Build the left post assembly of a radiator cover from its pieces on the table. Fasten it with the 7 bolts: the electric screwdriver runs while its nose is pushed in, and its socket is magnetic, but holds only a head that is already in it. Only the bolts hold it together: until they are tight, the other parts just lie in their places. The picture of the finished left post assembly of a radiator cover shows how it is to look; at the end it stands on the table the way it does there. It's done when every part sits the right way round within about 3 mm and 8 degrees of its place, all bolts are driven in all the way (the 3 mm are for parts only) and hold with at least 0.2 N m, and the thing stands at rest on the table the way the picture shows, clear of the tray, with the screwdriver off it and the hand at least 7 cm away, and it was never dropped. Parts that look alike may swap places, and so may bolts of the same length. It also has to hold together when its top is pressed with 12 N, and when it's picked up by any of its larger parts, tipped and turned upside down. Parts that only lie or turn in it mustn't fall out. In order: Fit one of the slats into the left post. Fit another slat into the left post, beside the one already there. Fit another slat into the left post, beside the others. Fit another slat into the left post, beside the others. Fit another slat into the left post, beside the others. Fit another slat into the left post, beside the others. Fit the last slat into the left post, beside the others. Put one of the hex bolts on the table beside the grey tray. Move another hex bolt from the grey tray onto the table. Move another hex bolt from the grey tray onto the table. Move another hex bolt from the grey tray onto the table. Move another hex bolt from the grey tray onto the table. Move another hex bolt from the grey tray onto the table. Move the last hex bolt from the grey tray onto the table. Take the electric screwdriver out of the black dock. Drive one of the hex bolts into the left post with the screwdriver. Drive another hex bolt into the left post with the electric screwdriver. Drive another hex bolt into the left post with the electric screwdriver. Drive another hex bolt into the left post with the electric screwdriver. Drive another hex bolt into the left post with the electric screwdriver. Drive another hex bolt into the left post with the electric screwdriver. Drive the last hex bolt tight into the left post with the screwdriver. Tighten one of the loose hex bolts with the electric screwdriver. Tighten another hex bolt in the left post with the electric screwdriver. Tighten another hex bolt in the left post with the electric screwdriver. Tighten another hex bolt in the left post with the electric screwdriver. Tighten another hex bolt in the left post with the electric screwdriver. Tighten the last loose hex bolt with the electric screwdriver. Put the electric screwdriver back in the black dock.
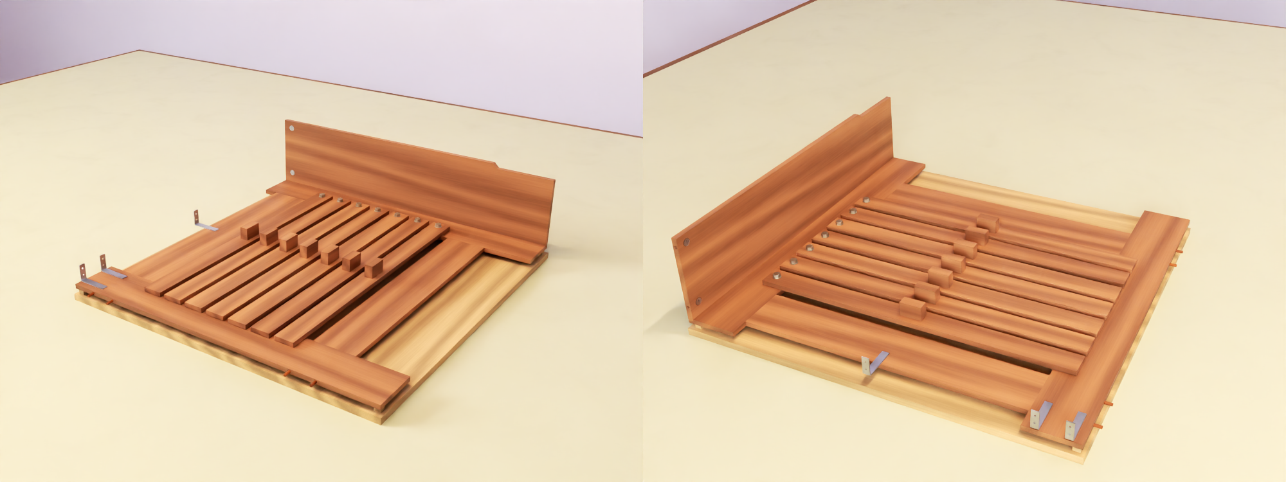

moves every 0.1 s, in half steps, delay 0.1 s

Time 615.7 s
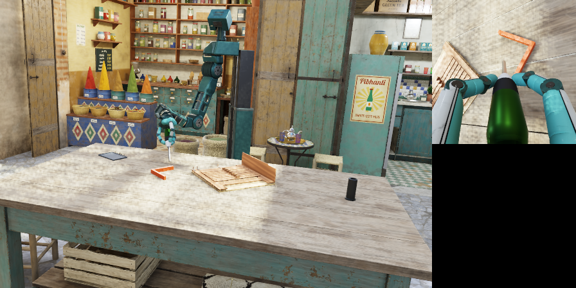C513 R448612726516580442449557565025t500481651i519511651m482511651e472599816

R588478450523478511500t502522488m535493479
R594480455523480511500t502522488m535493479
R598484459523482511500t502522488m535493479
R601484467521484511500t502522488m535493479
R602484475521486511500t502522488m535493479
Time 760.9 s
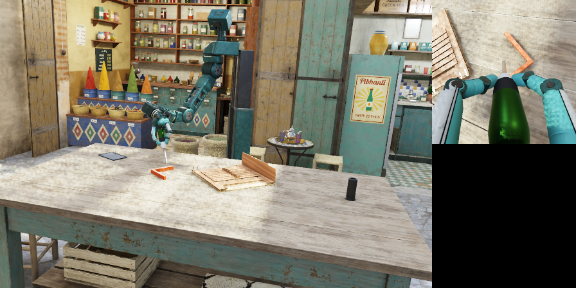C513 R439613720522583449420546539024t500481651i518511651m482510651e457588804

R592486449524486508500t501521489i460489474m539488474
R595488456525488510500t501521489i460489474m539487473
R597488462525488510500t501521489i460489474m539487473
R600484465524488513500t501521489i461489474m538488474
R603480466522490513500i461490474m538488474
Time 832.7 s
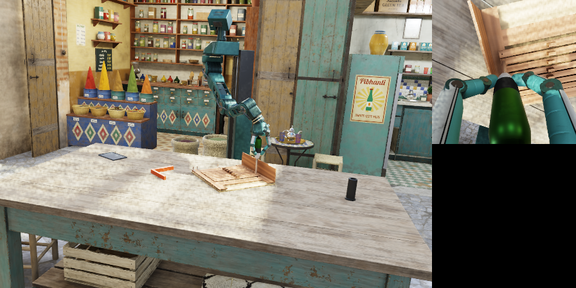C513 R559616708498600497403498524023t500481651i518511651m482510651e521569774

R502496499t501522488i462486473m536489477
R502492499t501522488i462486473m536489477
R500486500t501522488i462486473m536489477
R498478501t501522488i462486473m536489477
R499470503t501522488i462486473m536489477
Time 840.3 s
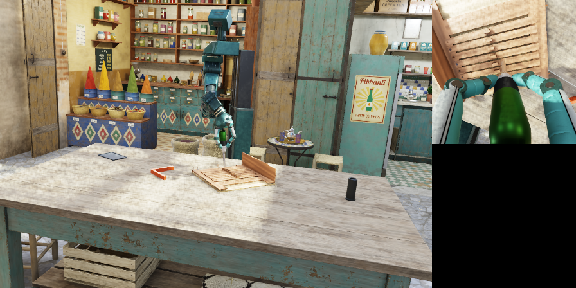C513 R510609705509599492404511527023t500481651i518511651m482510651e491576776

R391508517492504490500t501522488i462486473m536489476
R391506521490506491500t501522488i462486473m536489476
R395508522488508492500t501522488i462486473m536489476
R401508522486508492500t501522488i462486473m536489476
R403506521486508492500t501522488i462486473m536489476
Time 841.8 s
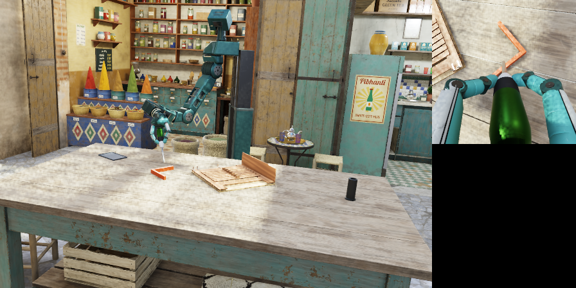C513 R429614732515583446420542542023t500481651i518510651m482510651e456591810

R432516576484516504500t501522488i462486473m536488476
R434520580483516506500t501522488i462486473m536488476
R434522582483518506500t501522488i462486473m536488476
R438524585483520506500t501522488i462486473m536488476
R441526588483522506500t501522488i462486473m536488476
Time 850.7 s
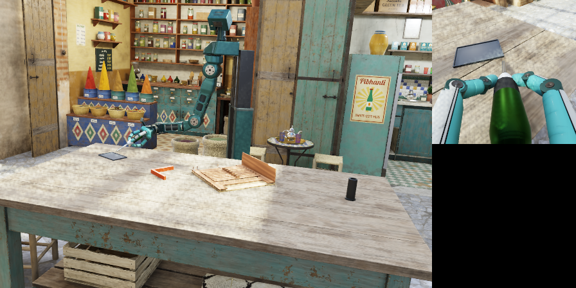C513 R377635814430541442467552578023t500481651i518510651m482510651e474604846

R503498501t501522488i462486473m537488475
Rt501522488i462486473m537488475
Rt501522488i462486473m537488475
Rt501522488i462486473m537488475
Rt501522488i462486473m537488475
Rt501522488i462486473m537488475
Rt501522488i462486473m537488475
Rt501522488i462486473m537488475
Rt501522488i462486473m537488475
Rt501522488i462486473m537488475
Rt501522488i462486473m537488475
Rt501522488i462486473m537488475
Rt501522488i462486473m537488475
Rt501522488i462486473m537488475
Rt501522488i462486473m537488475
Rt501522488i462486473m537488475
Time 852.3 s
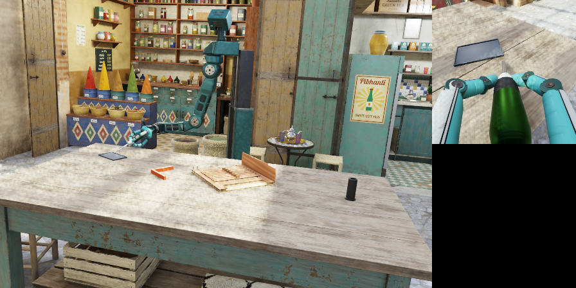C513 R377635814430542442467552578023t500481651i518510651m482510651e474604846

Rt501522488i462486473m537488475
Rt501522488i462486473m537488475
Rt501522488i462486473m537488475
Rt501522488i462486473m537488475
Rt501522488i462486473m537488475
Rt501522488i462486473m537488475
Rt501522488i462486473m537488475
Rt501522488i462486473m537488475
Rt501522488i462486473m537488475
Rt501522488i462486473m537488475
Rt501521488i462486473m537488475
Rt501521488i462486473m537488475
Rt501522488i462486473m537488475
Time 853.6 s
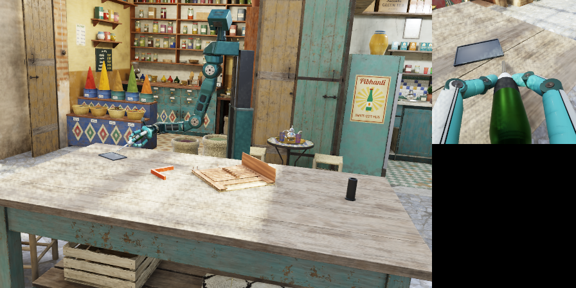C513 R377635814430542442467552578023t500481651i518510651m482510651e474604846

Rt501521489i462486473m537488475
Rt501521489i462486473m537488475
Rt501521488i462486473m537488475
Rt501521488i462486473m537488475
Rt501521489i462486473m537488475
R500486496502498499500t501521489i462486473m537488475
R500468489503496497500t501521489i462486473m537488475
R496458467507488491500t501521489i462486473m537488475
R489458440510480486500t501521489i462486473m537488475
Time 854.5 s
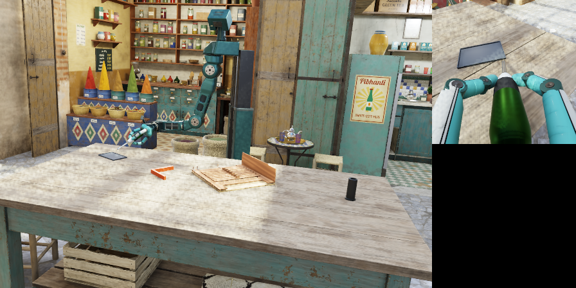C513 R377630811434545441465551578023t500481651i518510651m482510651e473604846

R482456417514478480500t501522489i462486473m537488475
R484456404518478474500t501522489i462486473m537488475
R489454402521480471500t501522488i462486473m537488475
R498450407523484470500t501522488i462486473m537488475
R508448412524490468500t501522488i462486473m537488475
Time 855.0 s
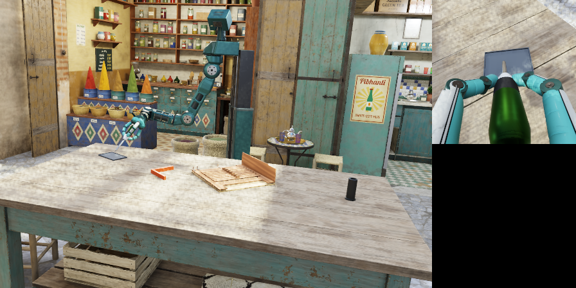C513 R374621788456566439462547579023t500481651i518510651m482510651e460599841

R516450415524496468500t501522488i462486474m537488475
R524446416527500469500t501522488i462486474m537488475
R532438420529504470500t501522488i462486474m537488475
R539434422532508471500t501522488i462486474m537488475
R546436421533510475500t501522488i462486474m537488475
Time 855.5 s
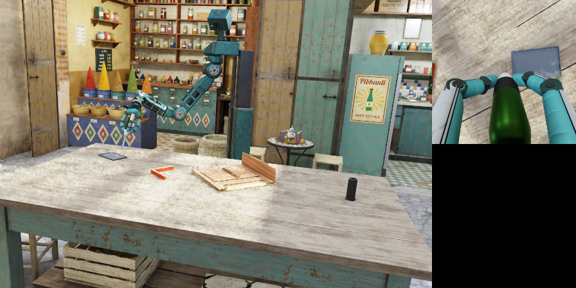C513 R382605764482591462475533591023t500481651i518511651m482510651e444587822

R551440424534512477500t501522488i462486474m537488475
R553442429534512481500t501522488i462486474m537488475
R550446439530512484500t501522488i463486474m537488475
R546452451525512487500t501522488i463486475m537488475
R539462462519510489500t501522488i463486475m537488475
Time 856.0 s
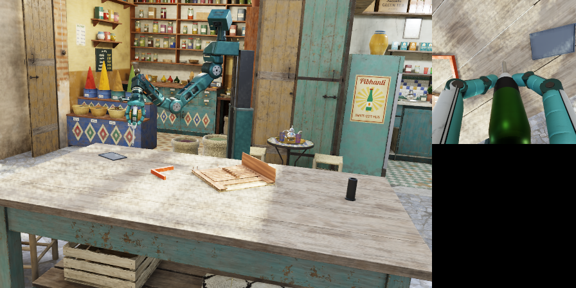C513 R396591747496600492489508599023t500481651i518511651m483510651e440573801

R531468469514506493500t501522488i463486474m537488475
R518478480509504497500t501522488i463486474m537488475
Rt501522488i463486474m537488475
Rt501522488i463486475m537488475
Rt501522488i463486475m537488475
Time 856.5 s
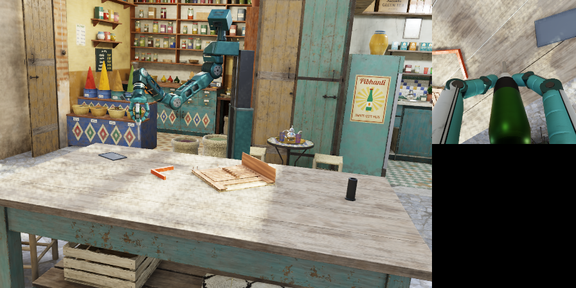C513 R400587743500600500493500600023t500481651i518511651m483510651e440568795

Rt501522488i463486474m537488475
Rt501522488i463486474m537488475
Rt501522488i463486475m537488475 B499500499
R498496505t501522488i463486475m537488475 B494500493
R489496517500504500500t501522488i463486475m537488475 B484500481
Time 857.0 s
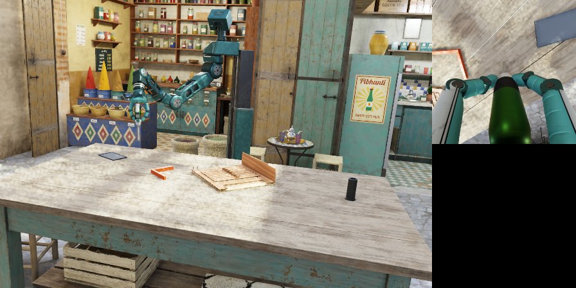C513 R400587744500600500493500600023t500481651i518511651m483510651e441568796

R479496534500508500500t501522488i463486474m537488475 B472501467
R472494550498510501500t501522488i463486474m537488475 B460502454
R474492555498510501500t501522488i463486475m537488475 B451502444
R478494552500510500500t501522488i463487475m537488475 B443503436
R484496542500510500500t501522488i463486475m537488475 B439504429
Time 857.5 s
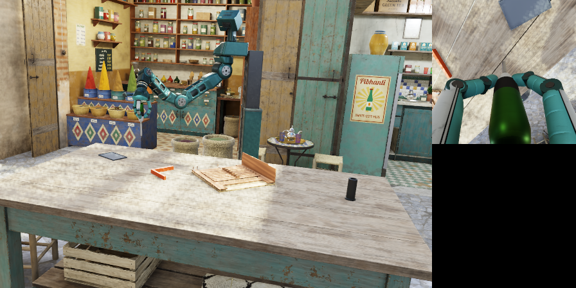C513 R400587780500600499519501598023t500481651i518511651m483510651e453569819

R487498536501508502500t501522488i463486475m537488475 B435504426
R492496524501504502500t501522488i463486475m537488475 B435505426
Rt501522488i463486475m537488475 B436504428
R500496497t501522488i463486475m537488475 B440504433
R499500482500498500500t501522487i463486474m536488475 B445503439
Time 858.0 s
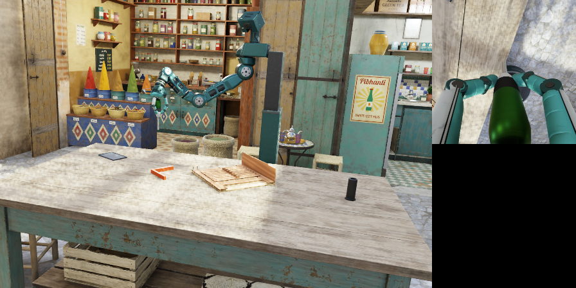C513 R419587818500600499546501589023t500481651i518511651m483510651e476569838

R501500473500496500500t501522487i463486474m536488475 B454503447
R500500460500494500500t501522488i463486475m536488476 B463502459
R497500452501492498500t501522488i463486475m536488475 B474501472
R497500440501488498500t501522488i463486475m537488475 B486501486
R499500437500488500500t501522488i463486474m537488475 B494501496
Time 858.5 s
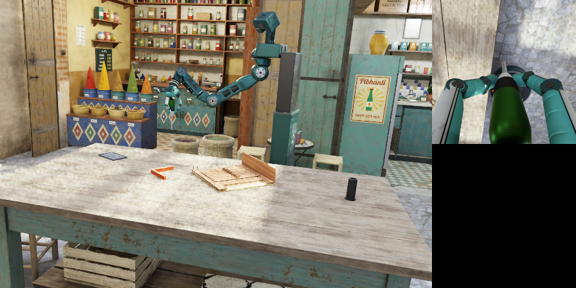C513 R436587826500600499556501583023t500481651i518511651m483510651e498569843

R499502446500490500500t501522488i463486474m536488475 B489501500
R501500464500494500500t501522488i463486475m536488475 B477501500
R509494480t501522488i463487475m536488475 B465501501
R516488487499498502500t501522488i463486475m536488476 B454500502
R511490491t501522488i463486475m536488476 B445500503
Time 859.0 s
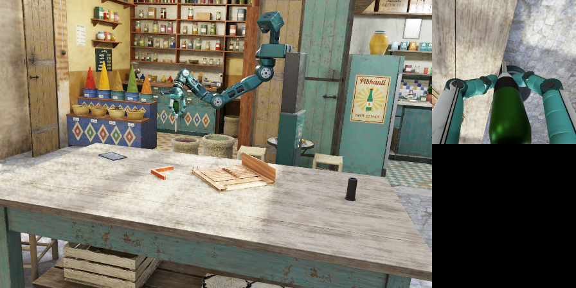C513 R446588812500600499551501586023t500481651i518511651m483510651e507568833

R503496495t501522488i463486474m536488475 B439500501
R499498502t501522488i463486475m536488476 B436500500
R501498506t501522488i463486475m536488476 B436500500
Rt501522488i463486475m536488476 B437500500
Rt501522488i463486475m536488476 B441500500
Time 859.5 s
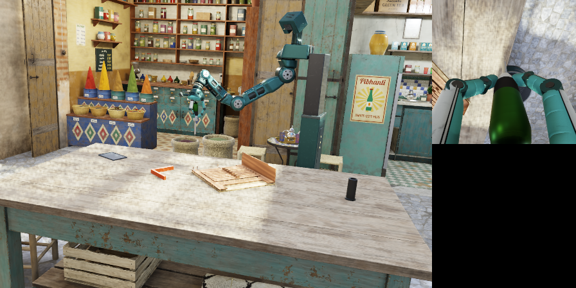C513 R477587798500600499550501586023t500481651i518511651m483510651e536568820

Rt501522488i463486475m536488476 B448500500
Rt501522488i463486475m536488476 B458500500
Rt501522488i463486475m536488476 B468500500
Rt501522488i463486475m536488476 B481500500
Rt501522488i463486475m536488476 B492500501
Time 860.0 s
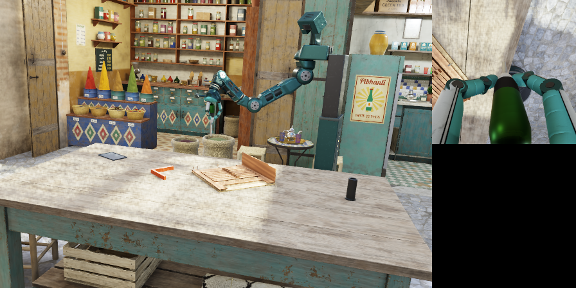C513 R500587787499600499550501587023t500481651i518511651m483510651e561568808

R497500498t501522488i463486475m536488476 B497500507
R497500483500496500500t501522488i463486475m536488476 B495500518
R506498460500492500500t501522488i463486475m536488476 B490500533
R516494442502490501500t501522488i463486475m536488476 B486500546
R522494433502488501500t501522488i463486475m536488476 B482499558
